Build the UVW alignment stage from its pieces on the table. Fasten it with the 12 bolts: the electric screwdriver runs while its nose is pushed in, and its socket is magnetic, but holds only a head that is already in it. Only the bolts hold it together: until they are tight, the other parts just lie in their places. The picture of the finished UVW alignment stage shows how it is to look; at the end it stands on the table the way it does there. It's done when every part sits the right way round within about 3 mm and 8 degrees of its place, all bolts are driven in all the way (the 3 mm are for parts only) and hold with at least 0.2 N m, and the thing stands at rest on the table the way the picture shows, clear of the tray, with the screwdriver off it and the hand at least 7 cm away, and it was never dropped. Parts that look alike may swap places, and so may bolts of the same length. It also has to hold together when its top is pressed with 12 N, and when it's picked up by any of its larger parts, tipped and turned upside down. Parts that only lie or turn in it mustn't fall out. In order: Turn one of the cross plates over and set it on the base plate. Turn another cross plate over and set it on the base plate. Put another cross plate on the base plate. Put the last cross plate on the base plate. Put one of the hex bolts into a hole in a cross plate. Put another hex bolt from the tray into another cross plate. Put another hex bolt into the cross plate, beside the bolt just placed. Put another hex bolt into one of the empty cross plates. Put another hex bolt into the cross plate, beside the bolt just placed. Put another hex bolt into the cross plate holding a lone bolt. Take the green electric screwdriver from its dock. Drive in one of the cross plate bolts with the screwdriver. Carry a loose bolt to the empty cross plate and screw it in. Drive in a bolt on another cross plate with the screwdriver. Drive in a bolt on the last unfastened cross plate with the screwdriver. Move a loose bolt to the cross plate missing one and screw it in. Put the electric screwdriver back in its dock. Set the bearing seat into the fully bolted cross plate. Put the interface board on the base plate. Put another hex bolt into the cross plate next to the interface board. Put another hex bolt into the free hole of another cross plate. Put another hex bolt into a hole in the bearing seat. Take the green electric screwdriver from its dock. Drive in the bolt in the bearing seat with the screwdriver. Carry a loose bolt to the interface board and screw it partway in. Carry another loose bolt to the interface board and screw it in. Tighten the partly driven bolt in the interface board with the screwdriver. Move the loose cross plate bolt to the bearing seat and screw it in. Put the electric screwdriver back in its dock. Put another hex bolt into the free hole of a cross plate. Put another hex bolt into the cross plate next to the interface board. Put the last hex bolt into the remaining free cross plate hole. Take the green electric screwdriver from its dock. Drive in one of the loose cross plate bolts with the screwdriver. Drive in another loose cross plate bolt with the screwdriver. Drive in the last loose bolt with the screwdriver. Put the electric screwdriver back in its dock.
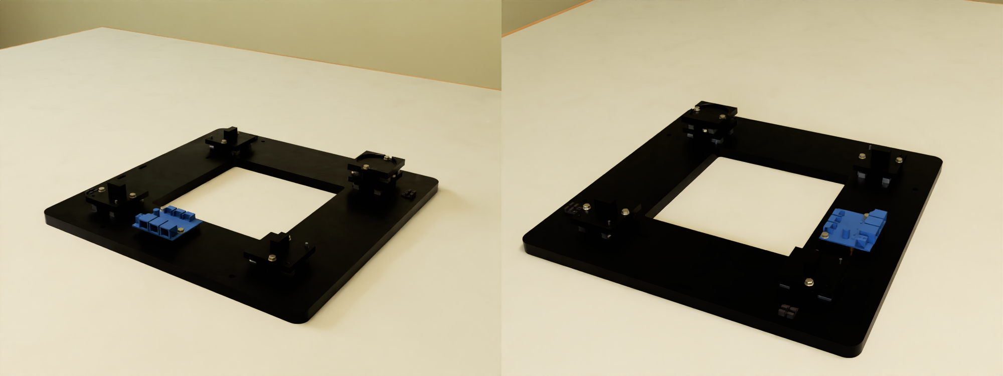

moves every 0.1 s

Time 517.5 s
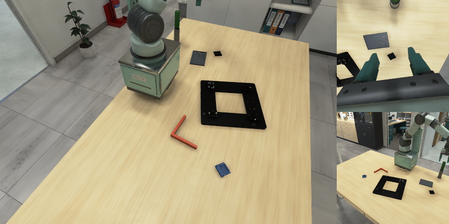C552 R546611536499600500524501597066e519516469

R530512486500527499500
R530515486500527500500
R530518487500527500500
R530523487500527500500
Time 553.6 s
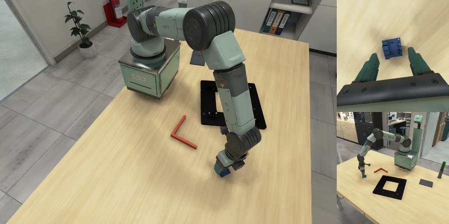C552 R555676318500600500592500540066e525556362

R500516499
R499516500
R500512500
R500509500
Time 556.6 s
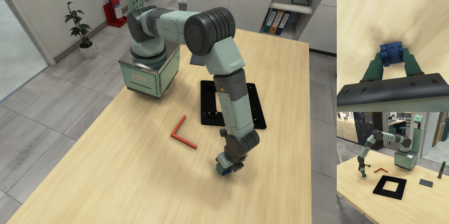C552 R555678318500600500591500542045e525559362

R519468517500483500500
R525472522500476500500
R527480525500472501500
R528486526500471501500
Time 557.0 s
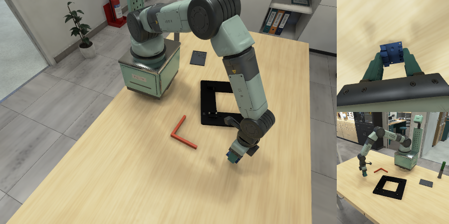C552 R566668327500600500570500572045e527550368

R528489526500471500500
R527491528501472500500
R526493529501472500500
R525494530500471500500
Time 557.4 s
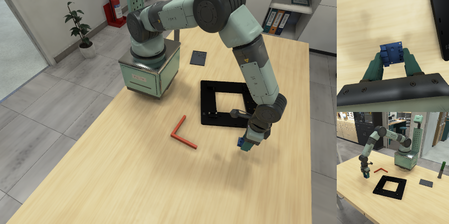C552 R578664339500600500535500594045e531548372

R524495531500471500500
R524496533500471500500
R523498533501471500500
R521500533501472500500
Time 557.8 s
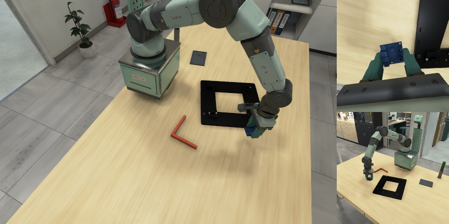C552 R588663352499600501492499600045e535547377

R520500532500472500500
R519500533500472499500
R518500534500471499500e507502506
R516501533500472500500
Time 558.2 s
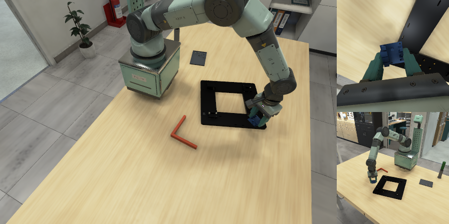C552 R596663367500600500452500587045e539547381

R516502533500472500500
R515503534500472500500
R513504535500471500500
R511506535500472500500
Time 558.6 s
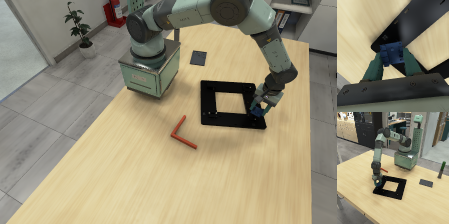C552 R602664381500600500420500560045e543549384

R511508537500471500500
R510511535500472500500
R509515536500473500500
R507520531500476500500
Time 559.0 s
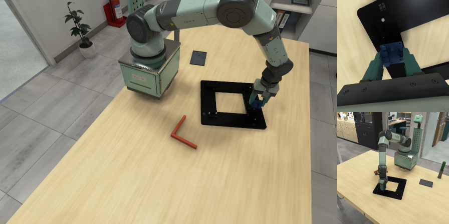C552 R607670396499600500403499523045e548553389

R505521524500482500500
R503519513500490500500
R501514504
R500507500
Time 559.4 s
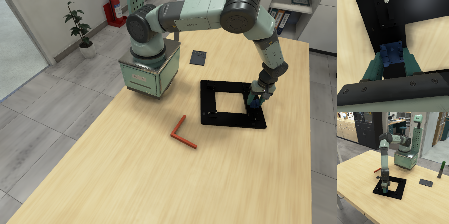C552 R608677401499600500401499510045e552559392

hold
hold
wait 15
R500501500
R499503500
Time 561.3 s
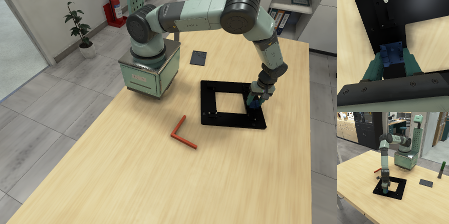C552 R608677401499600500401499510045e553559392

R499505500
R500504500
R500503500
R500502500
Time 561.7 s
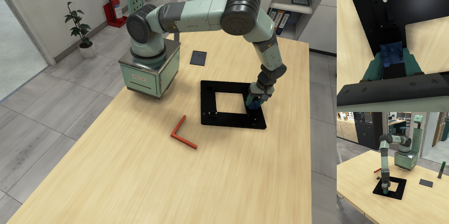C552 R607679401499600500401499510045e553560392

R500503501
R500502500
R500502499
hold
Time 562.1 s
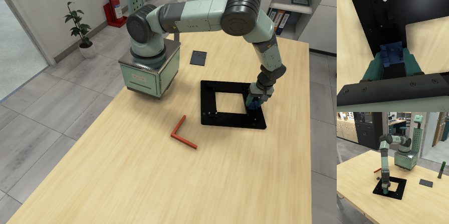C552 R607680401500600500401500510045e553561392

hold
hold
hold
hold
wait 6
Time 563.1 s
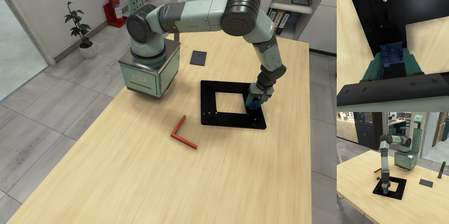C552 R607680401500600500401500510045e553561392

hold
hold
hold
hold
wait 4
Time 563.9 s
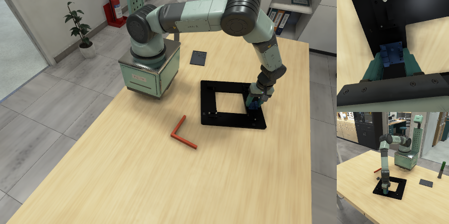C552 R607680401499600500401499510045e553561392

hold
hold
hold
hold
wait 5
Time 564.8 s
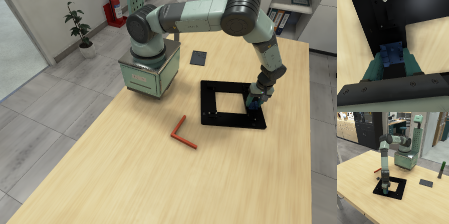C552 R607680401499600500401499510045e553561392

hold
hold
hold
hold
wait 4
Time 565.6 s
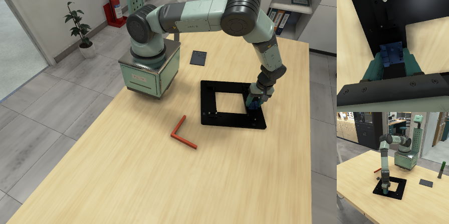C552 R607680401499600500401499510045e553561392

hold
hold
hold
hold
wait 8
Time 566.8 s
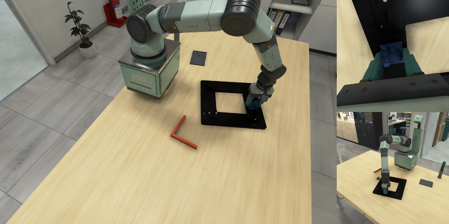C552 R607680401499600500401499510045e553561392

hold
hold
hold
hold
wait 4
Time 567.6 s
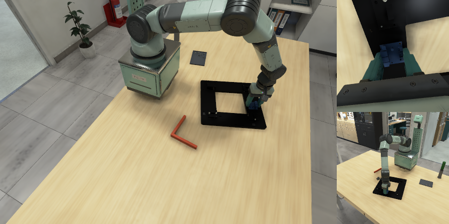C552 R607680401499600500401499510045e553561392

hold
hold
hold
hold
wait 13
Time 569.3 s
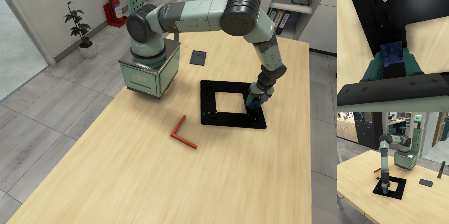C552 R607680401499600500401499510045e553561392

hold
hold
hold
hold
hold
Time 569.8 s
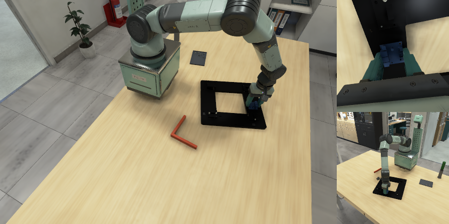C552 R607680401499600500401499510045e553561392

hold
hold
hold
hold
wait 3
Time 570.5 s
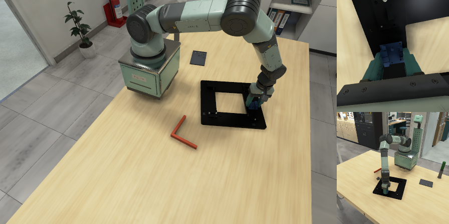C552 R607680401499600500401499510045e553561392

hold
hold
hold
hold
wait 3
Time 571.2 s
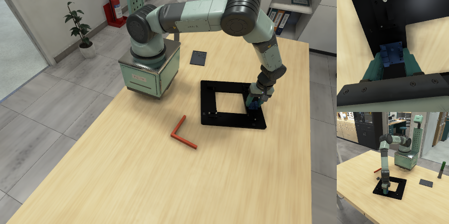C552 R607680401499600500401499510045e553561392

hold
hold
hold
hold
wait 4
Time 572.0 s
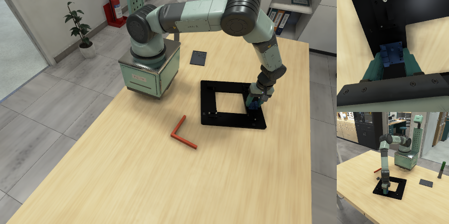C552 R607680401499600500401499510045e553561392

hold
hold
hold
hold
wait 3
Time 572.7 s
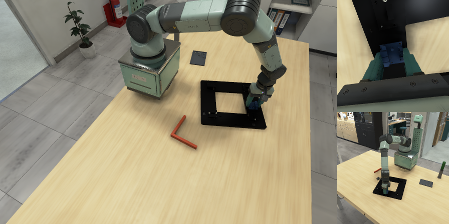C552 R607680401499600500401499510045e553561392

hold
hold
hold
hold
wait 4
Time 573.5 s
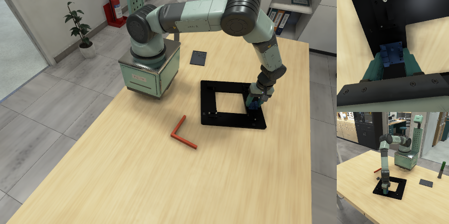C552 R607680401499600500401499510045e553561392

hold
hold
hold
hold
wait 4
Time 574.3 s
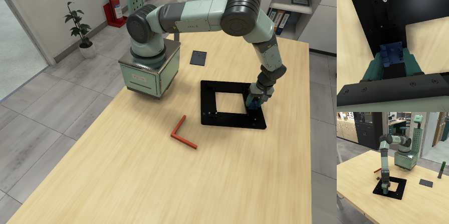C552 R607680401499600500401499510045e553561392

hold
hold
hold
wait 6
R500501500500500500514
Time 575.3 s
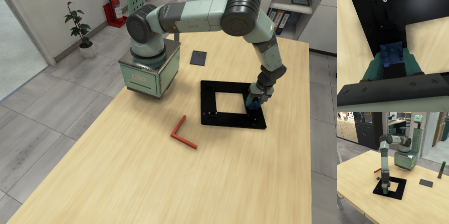C552 R607680401499600500401499510045e553561392

R500501500500500500511
hold
hold
R500498500
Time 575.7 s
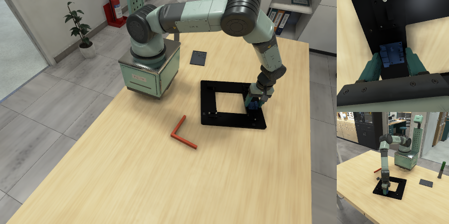C552 R607680401499600500401499510056e553561392

R500491500
R497483504
R492475516500502500500
R487474528500504500500
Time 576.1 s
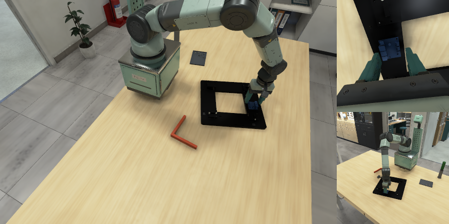C552 R606673404499600500401499512056e552555393

R483478537500506500500
R479484543500507500460
R477488545500507500460
R478490544500507500460
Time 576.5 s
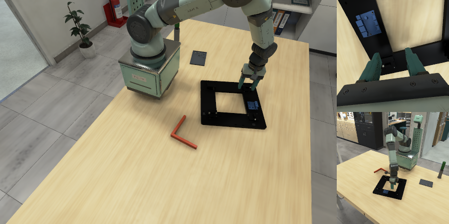C552 R598666421500600500402500521048e550543405

R479492545500507501462
R479494545500507501500
R479495545501507500500
R479497546501507500500
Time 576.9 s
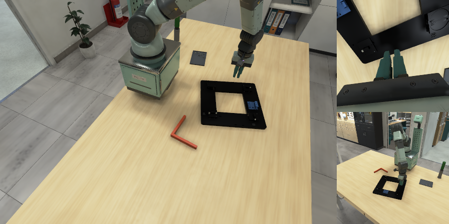C552 R589663441500600500405500531010e550536419

R477498546502507500500
R476499547503507499500
R477500545505507498500
R478500545507507497500
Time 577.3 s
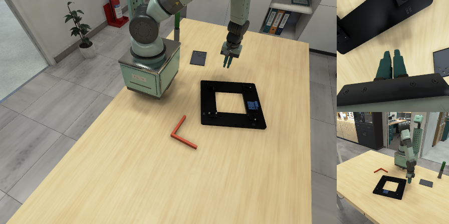C552 R580662461502600504409500541010e548532434

R478500545508507496500
R479501545509507496500
R479502546510507495500
R479504545511507494500
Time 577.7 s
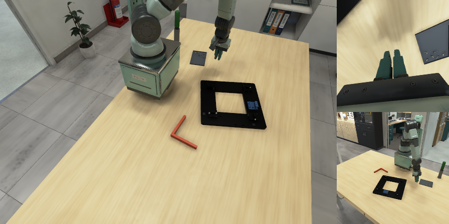C552 R571663480509598516414500551010e545529449

R479504546512507493500
R480504544512507493500
R478506545512507492500
R478508544513507490500
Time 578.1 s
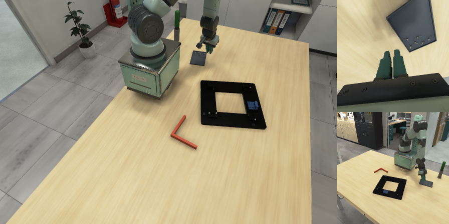C552 R562665500522592531420499560010e537531471

R479510545513506489500
R481512542513506490500
R483516537512505491500e483531545
R486518527509504492500
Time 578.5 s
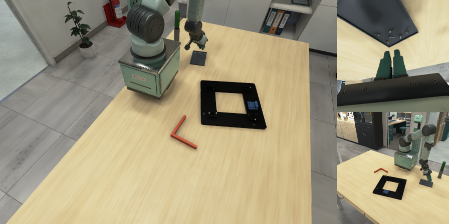C552 R554670518539581544425499566010e529541492

R492515515505503495500
R496511507
R499505502501500499500
hold
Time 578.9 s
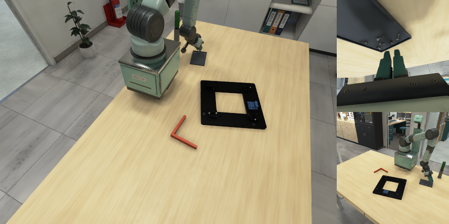C552 R552675522544577547427500568010e528549498

hold
hold
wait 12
R500504501499500499500
R500509502496499496500
